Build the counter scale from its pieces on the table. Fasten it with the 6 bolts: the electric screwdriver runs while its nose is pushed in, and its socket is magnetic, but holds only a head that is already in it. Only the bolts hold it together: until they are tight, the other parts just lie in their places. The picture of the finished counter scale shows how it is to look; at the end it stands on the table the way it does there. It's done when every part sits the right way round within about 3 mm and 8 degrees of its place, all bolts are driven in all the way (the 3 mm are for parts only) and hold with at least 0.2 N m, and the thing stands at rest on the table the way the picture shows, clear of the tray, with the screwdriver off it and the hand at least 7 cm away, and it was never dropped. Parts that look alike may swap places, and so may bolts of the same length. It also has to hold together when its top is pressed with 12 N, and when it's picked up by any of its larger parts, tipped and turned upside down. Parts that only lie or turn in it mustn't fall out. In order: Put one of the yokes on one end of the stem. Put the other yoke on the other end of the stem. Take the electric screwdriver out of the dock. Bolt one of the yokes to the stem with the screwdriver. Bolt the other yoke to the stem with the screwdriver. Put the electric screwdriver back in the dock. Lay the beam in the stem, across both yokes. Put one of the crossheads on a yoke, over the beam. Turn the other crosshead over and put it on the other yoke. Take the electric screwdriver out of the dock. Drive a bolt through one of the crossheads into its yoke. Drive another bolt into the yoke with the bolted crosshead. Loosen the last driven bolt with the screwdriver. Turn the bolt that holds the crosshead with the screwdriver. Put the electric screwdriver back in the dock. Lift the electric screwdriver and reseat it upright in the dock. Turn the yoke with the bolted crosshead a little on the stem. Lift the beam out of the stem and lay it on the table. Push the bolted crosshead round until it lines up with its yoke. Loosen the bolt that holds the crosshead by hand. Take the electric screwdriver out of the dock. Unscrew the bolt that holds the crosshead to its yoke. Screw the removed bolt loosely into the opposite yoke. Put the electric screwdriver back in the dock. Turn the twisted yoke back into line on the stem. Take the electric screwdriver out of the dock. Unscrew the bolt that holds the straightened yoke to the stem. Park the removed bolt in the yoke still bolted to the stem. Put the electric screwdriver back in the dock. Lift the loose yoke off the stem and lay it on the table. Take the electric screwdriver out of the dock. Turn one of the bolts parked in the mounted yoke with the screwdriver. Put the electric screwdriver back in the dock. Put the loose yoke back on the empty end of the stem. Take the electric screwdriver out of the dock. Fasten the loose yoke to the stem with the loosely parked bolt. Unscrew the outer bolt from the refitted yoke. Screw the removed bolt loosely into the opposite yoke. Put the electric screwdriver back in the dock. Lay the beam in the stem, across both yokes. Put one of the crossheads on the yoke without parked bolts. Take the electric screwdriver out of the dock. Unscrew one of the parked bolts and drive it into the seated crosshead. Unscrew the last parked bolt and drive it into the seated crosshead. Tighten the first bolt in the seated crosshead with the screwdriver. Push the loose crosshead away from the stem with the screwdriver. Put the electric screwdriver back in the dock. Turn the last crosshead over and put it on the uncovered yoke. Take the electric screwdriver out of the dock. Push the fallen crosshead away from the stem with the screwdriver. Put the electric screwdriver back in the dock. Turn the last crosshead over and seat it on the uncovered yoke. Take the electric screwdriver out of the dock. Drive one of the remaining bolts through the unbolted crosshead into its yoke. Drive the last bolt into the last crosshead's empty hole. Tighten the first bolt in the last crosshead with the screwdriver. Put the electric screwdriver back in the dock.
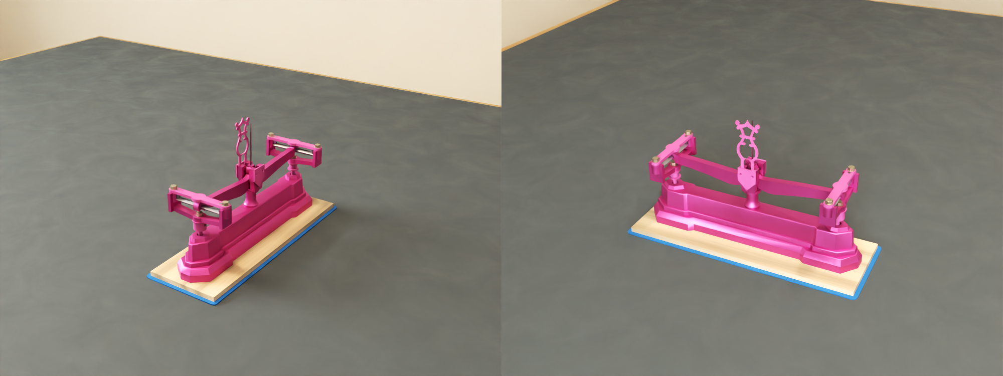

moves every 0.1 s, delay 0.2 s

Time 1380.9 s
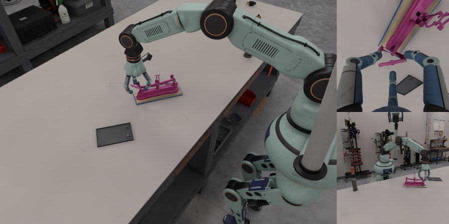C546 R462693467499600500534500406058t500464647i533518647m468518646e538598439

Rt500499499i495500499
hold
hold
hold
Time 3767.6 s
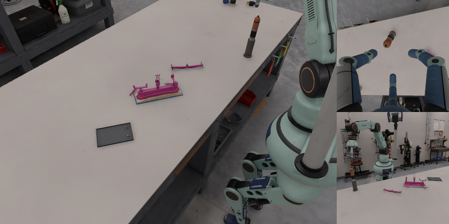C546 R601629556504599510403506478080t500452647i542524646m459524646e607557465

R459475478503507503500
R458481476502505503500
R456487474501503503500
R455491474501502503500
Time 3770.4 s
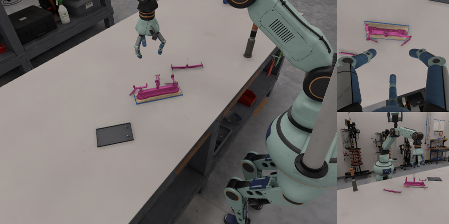C546 R474658483496600502401496515082t500450647i543524646m458525646e554575444

R483542491499511499500
R487536493499510499500
R492526497500508499500
R496515499500505499500
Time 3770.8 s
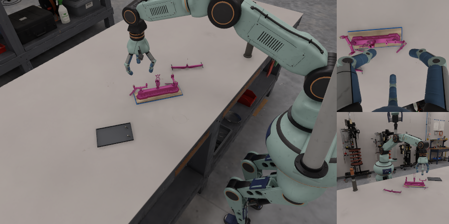C546 R464678478500600500406500533082t500450647i543524646m458525646e542594444

R499507499
hold
R500500500500500501500
hold
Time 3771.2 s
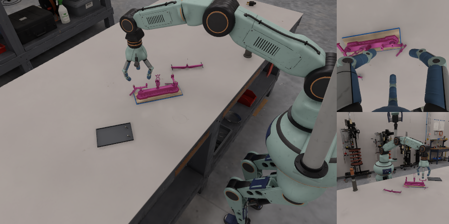C546 R463682478501600500407501537082t500450647i543524646m458525646e540598444

hold
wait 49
R500503500500499500500
R500508501500498500500
R501513501500497500500
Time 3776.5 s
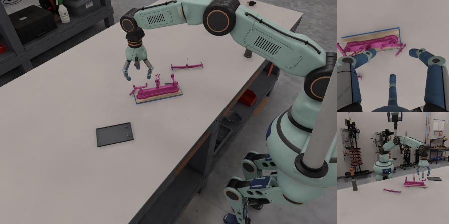C546 R463682478500600500407500537082t500450647i543524646m458525646e541598444

R501516501500496500500
R501515501
R501513501500499500500
R501510500
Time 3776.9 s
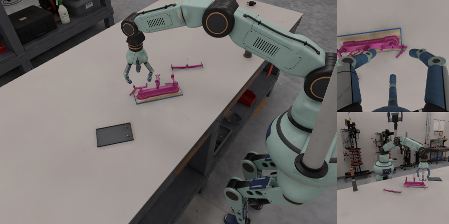C546 R463688478500600500405500533082t500450647i543524646m458525646e540601445

R500509500
R499507500
R500506500
R500504500
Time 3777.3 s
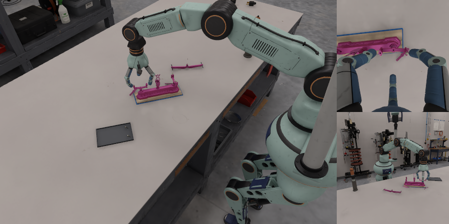C546 R464693478500600500405500532082t500450647i543524646m458525646e539603445

hold
hold
hold
hold
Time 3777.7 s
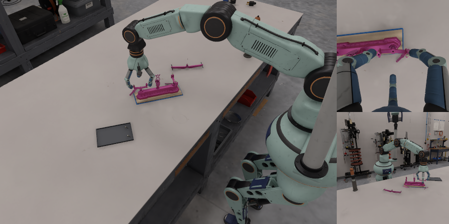C546 R464694478500600500405500532082t500450647i543524646m458525646e539603445

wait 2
Rt500501500i499499500m501499500
Rt500503500i496498500m504498500
Rt500505500i494496500m506496500
Rt500505500i494497500m506497500
Rt500506499i494496499m506497499
Rt500506499i494495499
